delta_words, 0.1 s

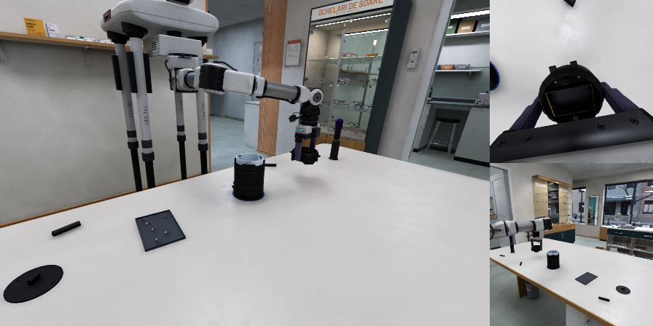R 249 269 875, 1 100 0, 67 0 74, 104. Base. Camera 377, 1 34 94, 100 -3 0

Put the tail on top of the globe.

R left 27 up 28 near 18 cw 21 close 10
